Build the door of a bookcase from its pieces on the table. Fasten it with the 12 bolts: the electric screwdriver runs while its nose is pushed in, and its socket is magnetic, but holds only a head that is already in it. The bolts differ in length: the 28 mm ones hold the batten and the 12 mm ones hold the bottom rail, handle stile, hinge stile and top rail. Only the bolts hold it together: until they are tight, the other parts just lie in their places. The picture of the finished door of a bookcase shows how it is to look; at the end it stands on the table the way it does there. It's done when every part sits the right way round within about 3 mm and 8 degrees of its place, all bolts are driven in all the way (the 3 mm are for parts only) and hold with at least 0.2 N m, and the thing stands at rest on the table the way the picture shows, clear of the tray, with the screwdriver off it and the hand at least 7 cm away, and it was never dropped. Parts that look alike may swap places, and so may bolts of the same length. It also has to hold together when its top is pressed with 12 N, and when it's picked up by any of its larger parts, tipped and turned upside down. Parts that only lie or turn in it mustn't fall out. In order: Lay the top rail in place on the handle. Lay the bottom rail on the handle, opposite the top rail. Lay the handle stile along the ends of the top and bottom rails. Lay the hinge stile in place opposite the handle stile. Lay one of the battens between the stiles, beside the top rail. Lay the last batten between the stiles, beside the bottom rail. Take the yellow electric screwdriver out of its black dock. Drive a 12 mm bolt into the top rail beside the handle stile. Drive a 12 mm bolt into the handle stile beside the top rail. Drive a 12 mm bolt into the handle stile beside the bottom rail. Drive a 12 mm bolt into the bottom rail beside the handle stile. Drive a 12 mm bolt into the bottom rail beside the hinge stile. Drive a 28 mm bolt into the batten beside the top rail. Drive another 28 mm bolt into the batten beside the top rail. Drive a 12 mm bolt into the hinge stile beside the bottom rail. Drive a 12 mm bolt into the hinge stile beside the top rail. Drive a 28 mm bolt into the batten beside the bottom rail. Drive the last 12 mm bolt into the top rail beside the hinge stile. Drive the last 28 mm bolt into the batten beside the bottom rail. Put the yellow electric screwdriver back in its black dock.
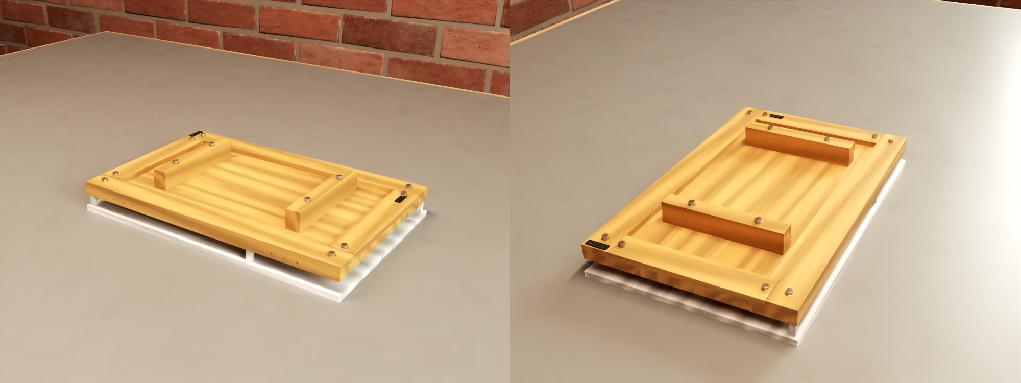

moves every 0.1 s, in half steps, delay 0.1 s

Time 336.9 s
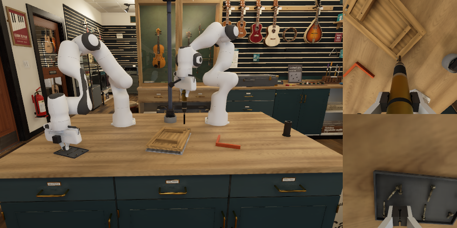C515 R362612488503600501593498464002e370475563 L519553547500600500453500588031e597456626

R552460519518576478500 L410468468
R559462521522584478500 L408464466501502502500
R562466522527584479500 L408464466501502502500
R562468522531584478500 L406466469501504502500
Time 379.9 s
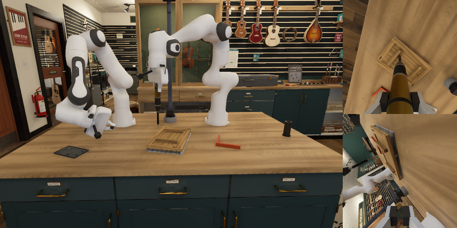C515 R419591505583547531448585511007e379471562 L489541501499600500459500591031e573458582

R448516476421450508500 L559526475
R447518477423446508500 L542532487
R446518475427442508500e496494514 L526528496
R448518475430438512500 L513518500
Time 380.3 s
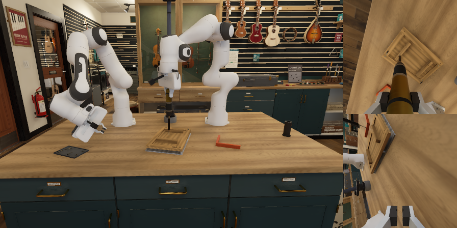C515 R407595500568568526454568443007e379469565 L500548496499600500459500591031e575457582

R447516477435434512500 L505508503
R447514477438428515500
R444516476442426516500 L500498500
R446516475449424516500
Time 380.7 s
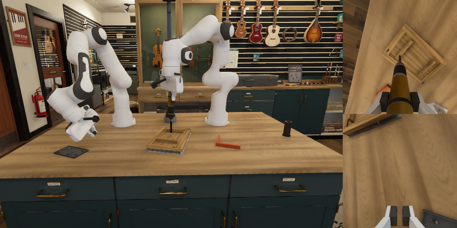C515 R396598494549585519492526404007e379468567 L501550496499600499458500591031e575457582

R447514477454420519500
R446510475457418522500
R444512476462416525500
R445514478468416525500
